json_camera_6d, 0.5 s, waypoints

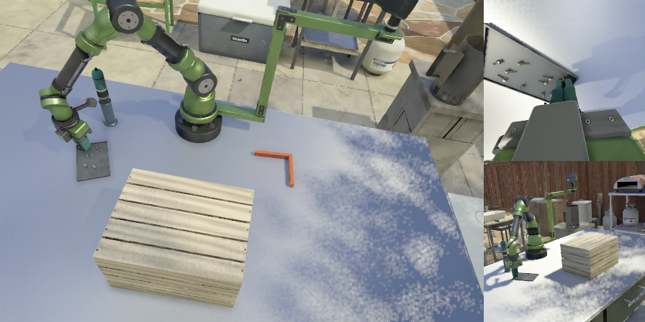R -516 -54 1026, -6 51 86, -89 -42 19, 6. Camera 840, 12 -62 -77
{"arm": {"position": [-0.516, -0.054, 1.026], "rotation": [-0.457, 0.748, -0.480, -0.888, -0.418, 0.194], "gripper": 0.006}}

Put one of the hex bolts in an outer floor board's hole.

{"arm": {"position": [-0.463, -0.033, 0.902], "rotation": [-0.055, 0.897, -0.438, -0.948, -0.184, -0.258], "gripper": 0.000}}
